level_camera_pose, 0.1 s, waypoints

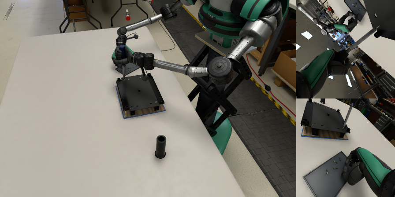R -147 805 1145, 18 98 -10, -37 -2 -93, 0, tips 18 36 106, 18 58 108, 6 43 74, -10 41 66, -21 39 60. L -188 617 960, -100 7 -4, 4 -13 -99, 0, tips 35 -64 103, 20 -38 67, 5 -37 67, -9 -33 63, -22 -32 60. Base. Camera 819, 0 68 73, 100 -1 0
R463701536518598490463498407000t500500500i500500500m500500500r500500500l500500500 L453654490400507496504487401000t500500500i500500500m500500500r500500500l500500500 B500500500

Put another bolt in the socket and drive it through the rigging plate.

R464701536518598491463498407000t500501501l500500499 L452655490400507497502487401000t500499499i501493491m500491492r498489490l499490488
